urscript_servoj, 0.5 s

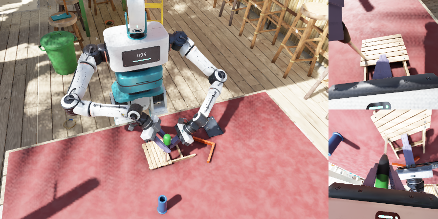R joints 74 31 -81 97 68 -53 13, 553 17 167, 37 52 -77, -82 58 0, 35. L joints 53 37 -74 85 102 -50 118, 476 28 40, 1 -72 -69, -100 0 -1, 0. Torso joints 367. Base. Camera 1231 -249 1186, -66 23 -72, 32 95 1
servoj([1.2972, 0.5332, -1.4223, 1.6985, 1.1923, -0.9320, 0.2319]) # right
rq_move(185) # right
servoj([0.9248, 0.6500, -1.2961, 1.4811, 1.7776, -0.8807, 2.0576]) # left
rq_move(255) # left
set_torso([0.367])
set_base([0.000, 0.000, 0.0000])

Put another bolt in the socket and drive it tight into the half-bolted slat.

servoj([1.2887, 0.5321, -1.4248, 1.6911, 1.1908, -0.9231, 0.2263]) # right
rq_move(255) # right
servoj([0.9214, 0.6428, -1.3075, 1.4660, 1.7676, -0.8863, 2.0573]) # left
rq_move(248) # left
